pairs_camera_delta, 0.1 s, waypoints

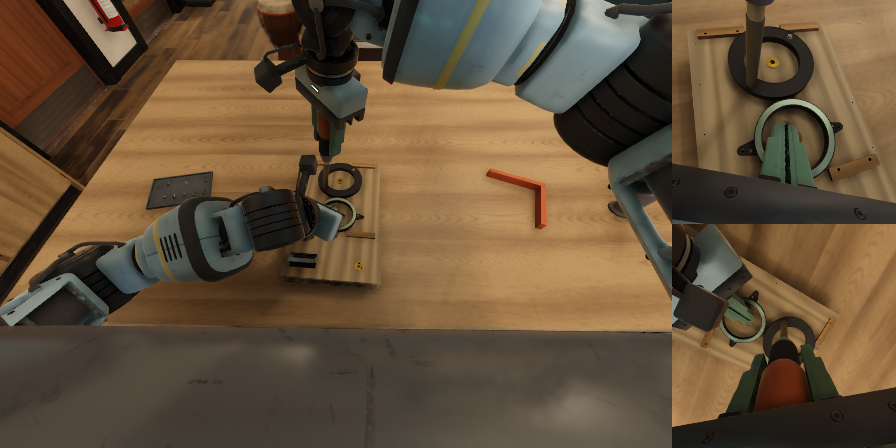R -16 -150 424, -6 45 89, -60 -73 33, 36. L -13 -27 509, 34 -11 94, 86 43 -26, 2. Base. Camera 471, 0 -51 -86

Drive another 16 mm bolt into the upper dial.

R: position x=+1 y=+0 z=+2 rotation rx=-0.9 ry=+0.3 rz=+0.2 grip=-36 | L: position x=-2 y=+8 z=+11 rotation rx=-1.6 ry=-1.2 rz=+0.5 grip=-2 | base forward=+0 left=+0 turn_left=+0.0
